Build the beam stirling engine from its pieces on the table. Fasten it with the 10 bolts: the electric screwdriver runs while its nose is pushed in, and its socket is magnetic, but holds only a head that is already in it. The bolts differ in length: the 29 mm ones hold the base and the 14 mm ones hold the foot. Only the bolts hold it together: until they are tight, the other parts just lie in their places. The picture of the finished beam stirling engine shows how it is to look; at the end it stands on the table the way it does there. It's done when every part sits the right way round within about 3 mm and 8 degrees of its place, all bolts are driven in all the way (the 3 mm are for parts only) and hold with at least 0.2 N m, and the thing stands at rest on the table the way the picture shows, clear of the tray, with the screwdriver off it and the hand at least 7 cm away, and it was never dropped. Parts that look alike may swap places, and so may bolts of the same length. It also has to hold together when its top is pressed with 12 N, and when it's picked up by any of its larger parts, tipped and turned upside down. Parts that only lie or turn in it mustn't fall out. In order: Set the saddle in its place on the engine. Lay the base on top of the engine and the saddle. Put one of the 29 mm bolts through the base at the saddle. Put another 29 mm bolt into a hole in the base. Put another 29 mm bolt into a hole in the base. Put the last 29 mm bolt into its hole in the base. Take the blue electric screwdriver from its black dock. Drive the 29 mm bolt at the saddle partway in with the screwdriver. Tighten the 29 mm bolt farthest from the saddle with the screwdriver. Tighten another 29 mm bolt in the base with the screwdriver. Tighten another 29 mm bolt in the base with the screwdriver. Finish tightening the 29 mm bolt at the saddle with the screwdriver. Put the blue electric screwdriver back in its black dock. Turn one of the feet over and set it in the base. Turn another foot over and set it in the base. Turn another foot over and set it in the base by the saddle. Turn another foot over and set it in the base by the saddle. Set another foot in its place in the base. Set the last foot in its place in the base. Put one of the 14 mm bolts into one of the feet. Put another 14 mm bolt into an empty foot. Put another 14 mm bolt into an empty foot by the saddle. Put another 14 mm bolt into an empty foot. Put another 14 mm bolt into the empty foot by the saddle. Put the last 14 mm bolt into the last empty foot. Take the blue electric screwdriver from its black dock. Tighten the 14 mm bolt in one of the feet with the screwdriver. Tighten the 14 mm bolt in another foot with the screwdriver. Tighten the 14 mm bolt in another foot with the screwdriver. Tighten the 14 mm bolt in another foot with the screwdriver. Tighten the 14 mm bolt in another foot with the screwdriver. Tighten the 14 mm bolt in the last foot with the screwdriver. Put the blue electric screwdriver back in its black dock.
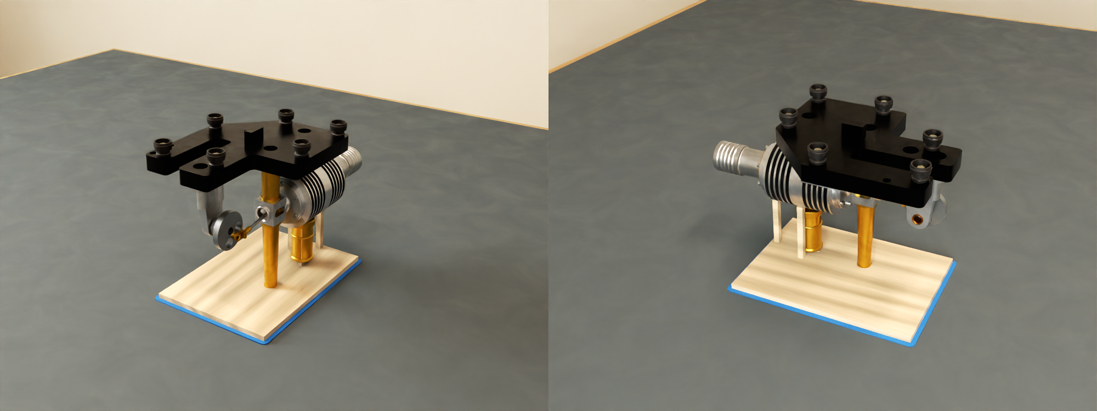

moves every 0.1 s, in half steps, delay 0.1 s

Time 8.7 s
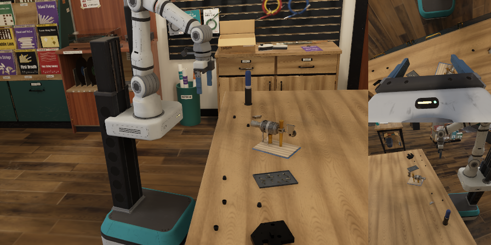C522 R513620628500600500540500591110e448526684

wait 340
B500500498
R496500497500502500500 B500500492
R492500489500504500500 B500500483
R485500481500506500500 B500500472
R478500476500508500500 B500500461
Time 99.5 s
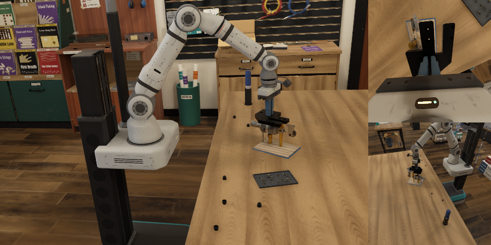C522 R581651616503600501434502425008e500542615

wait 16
R500496500
R507496501
R520498503
R532500505
R540502506
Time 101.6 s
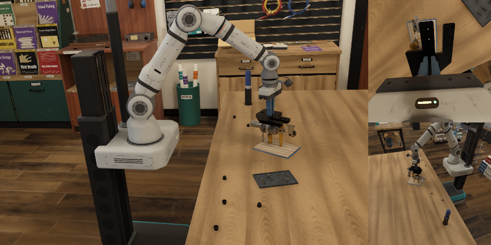C522 R583651616503600501434502425008e502543615

R535504506500498500500
R528506506
R517508502
R506508499
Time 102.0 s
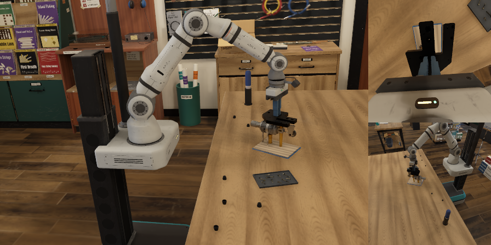C522 R590652618502600501435502424008e507548615

R499506498
hold
hold
hold
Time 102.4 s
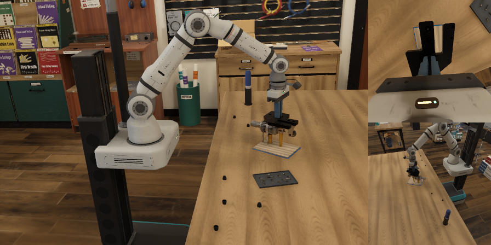C522 R591654618502600501435502424008e509549615

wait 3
R500498500
R500500500
R498502501
R498502501
R498502501
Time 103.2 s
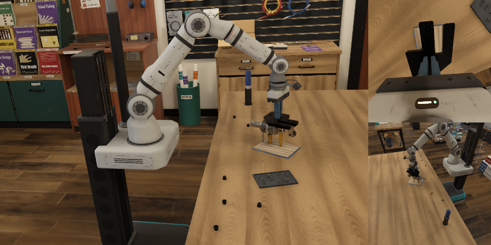C522 R591655618502600501435502424008e509549615

R500502500
hold
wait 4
R500500500498500501514
R500502500498500501512
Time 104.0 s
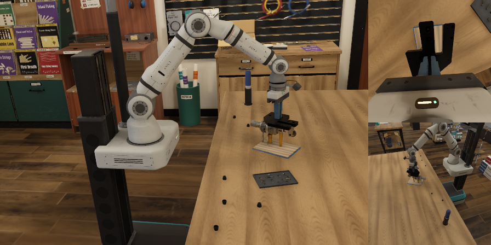C522 R591655618502600501435502424008e509549615

hold
R498502501
hold
hold
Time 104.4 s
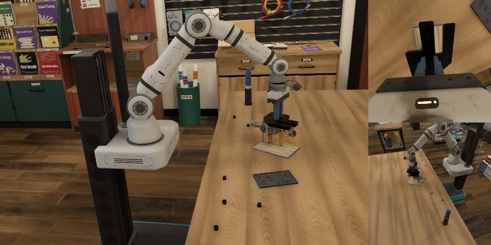C522 R591656618502600500435501424020e510549616

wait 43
R500496500
R500486500
R500472500
R500454500
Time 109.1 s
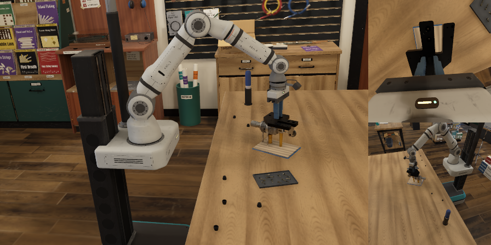C522 R591654618502600500435501424020e509549616

R499442498
R499436498
R499440498
R500448500
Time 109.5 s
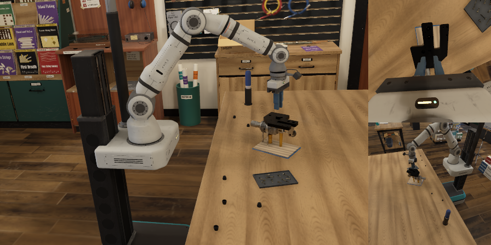C522 R591642618502600500435502424020e505546615

R500460500
R500472500
R500484500
hold
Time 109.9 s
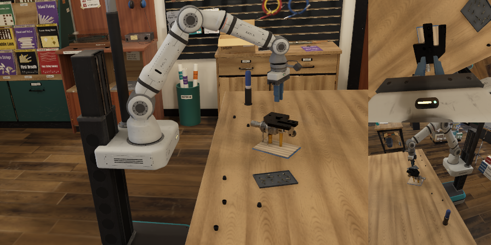C522 R591635618502600500435502424020e502544615

R500498500
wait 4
R498500501 B500500502
R499500507 B499500507
R499498519500498500500 B498500515
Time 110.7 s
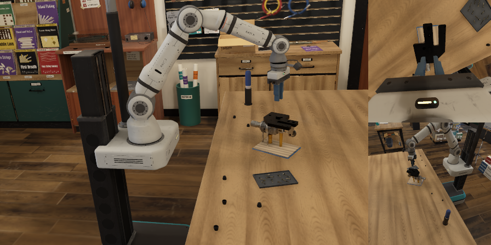C522 R591635618502600500435501424020e502544615

R499498532500494500500 B497500526
R497498545500492500500 B497500536
R498500551500492500500 B496501545
R494500553500490500500 B496501554
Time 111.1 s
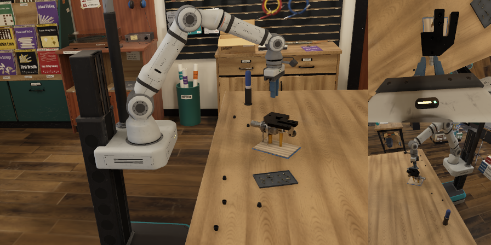C522 R589634632502600500442501418020e501544620

R491500552502490499500 B495502563
R491500550502492499500 B494503573
R487500552500492500500 B494504582
R485500553500490500500 B494505590
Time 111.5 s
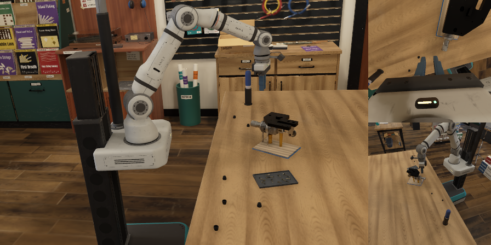C522 R580634661502600501458502409020e496544631

R484502551500490500500 B493506598
R481498546500492500500 B493508604
R481498542500494500500 B494510608
R483502536500494500500 B493512613
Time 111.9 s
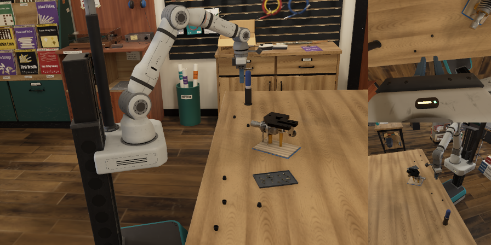C522 R560634697502600501482502402020e488544646

R479500529 B492512618
R480496522502496499500 B492515619
R484500525 B493518623
R482502526500496500500 B494518629
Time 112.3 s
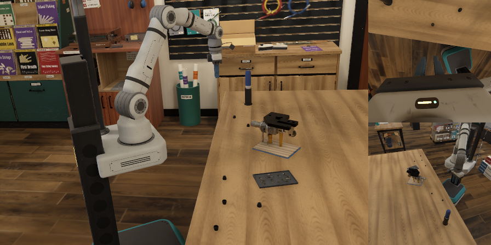C522 R530634728501600502508502400020e474545659

R476498519500496500500 B495520634
R477498517500496500500 B497522632
R489504513 B496523628
R500498500 B496523626
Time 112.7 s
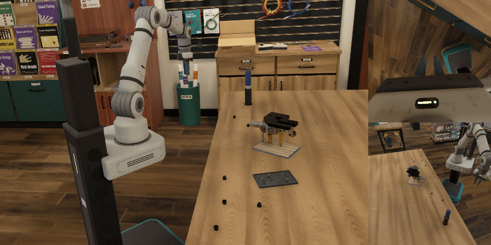C522 R488635753501600502537501407020e456545669

R507492492502502499500 B500528613
R533506503500508500500 B501530597
R562506489498512501500 B495524582
R568486471503512501500 B495527583
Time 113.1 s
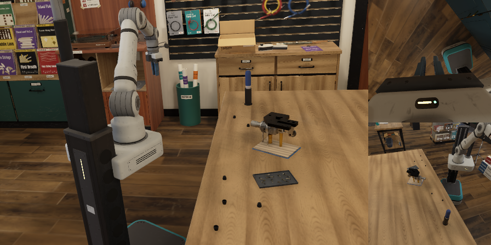C522 R447636765500600502560501420020e436545676

R541502496500508500500 B494530580
R513510507 B492528585
R496494493 B491530589
R486496499 B494534581
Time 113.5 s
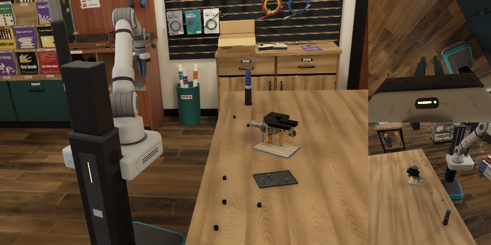C522 R426634764499600502570502428020e428545675

R501508511499502498500 B494534570
R530498500500506500500 B494534565
R538492495501508502500 B497538549
R551508516498510501500 B496538532
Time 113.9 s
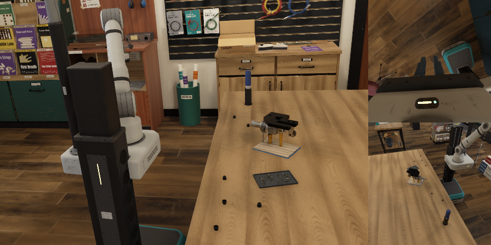C522 R398633762499600503580502441020e414545675

R570502508500512500500 B494537526
R556492499502510499500 B495538523
R532502505500508500500 B495539519
R523502506
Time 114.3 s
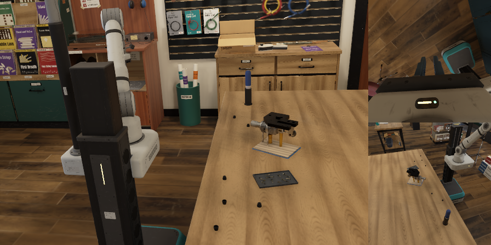C522 R402634764499600502579502439020e415545675

R524498498500504500500 B502540511
R518498500 B511540510
R516502505499504498500 B523539499
R539504509500506500500 B532538488
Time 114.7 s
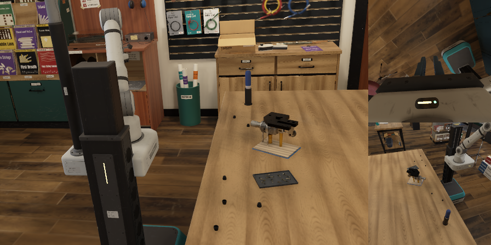C522 R399634766499600502580502440020e413545677

R548500506500508500500 B539537484
R539500504500508500500 B543536482
R523500501 B546536482
R516500500 B546535481
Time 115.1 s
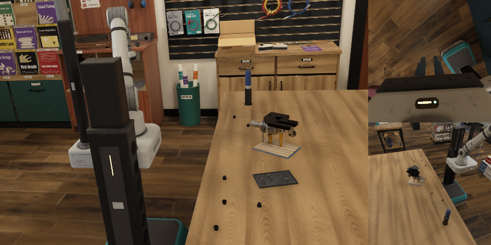C522 R409634783499600502577502437020e418545692

R509500500 B545535481
R505498497 B542534481
R504500498 B536534481
R504500498 B528534481
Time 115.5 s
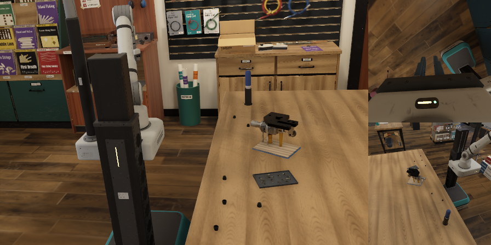C522 R413634800499600502577502437020e421545710

R503498496500502500500 B519533480
R503496496
R505498497 B504533477
R512498498 B502533476
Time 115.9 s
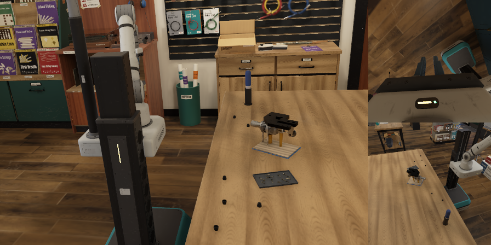C522 R417634807499600502576502435020e423545717

R509500500 B502532473
R518500500500504500500 B503532465
R526500498500506500500 B504531458
R538500498500506500500 B505531447
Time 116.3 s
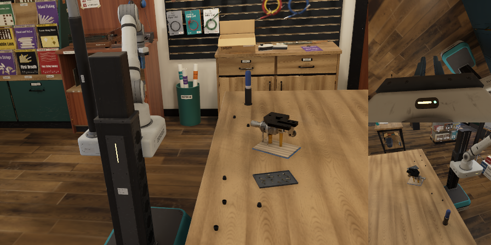C522 R426634807500600502572502430020e427545718

R548500497500508500500 B505530437
R554500494500510500500 B506529427
R560502493500510500500 B506528416
R561500490500510500500 B506527405
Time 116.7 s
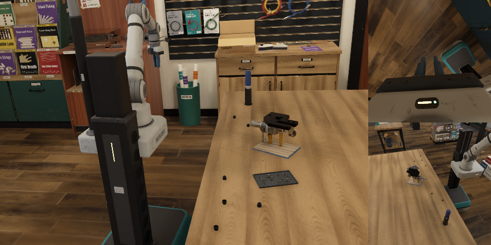C522 R453635807500600502560502420020e437544719

R557498483500510500500 B506525398
R550500483500508500500 B507523393
R547500482500506500500 B507521384
R543498479500506500500 B507519377
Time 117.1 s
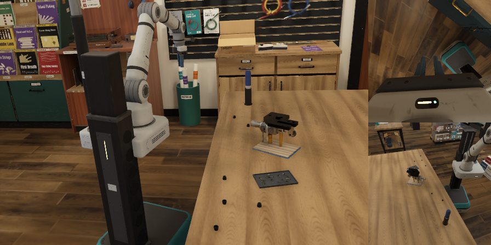C522 R490634798500600502539502408020e453544717

R546500476499508498500 B508516369
R546500471499508498500 B508514363
R535500472500506500500 B508511360
R526500472502504499500 B508507359
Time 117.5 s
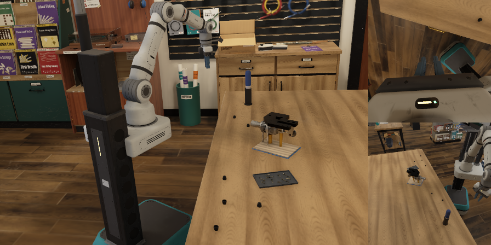C522 R530634777501600502512501401020e470544711

R518500479 B509504360
R509498484500502500500 B511500362
R508500489500500500500 B513496366
R505504493 B511496366
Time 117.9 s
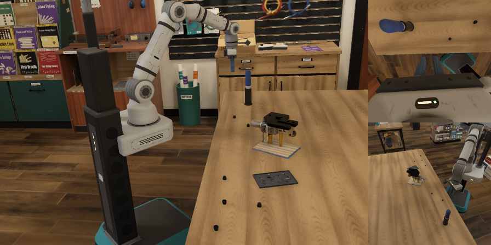C522 R562634744501600502484502401020e485543699

B511493370
R495498507500496500500 B512487383
R495502516500494500500 B511486388
R487498523500492500500 B511484394
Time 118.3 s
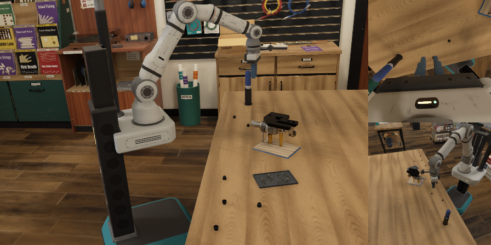C522 R584635707502600501458502409020e497543685

R487496527500492500500 B513478414
R495504541501490502500 B511476426
R491502550500488500500 B507478429
R489494547499490498500 B506473442
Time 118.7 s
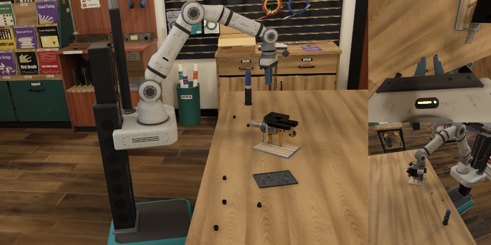C522 R594635678502600501441502419020e505543673

R499500537500490500500 B504470452
R497502533500492500500 B501470452
R494498526500494500500 B501467457
R500502516500494500500 B501465466
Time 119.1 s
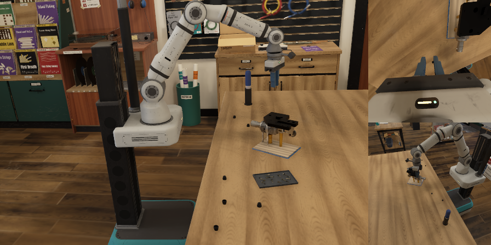C522 R598634664503600500435502424020e509543667

R501502522500494500500 B499465471
R497498529500494500500 B498464477
R496498527500494500500 B498463481
R498498522 B498462484
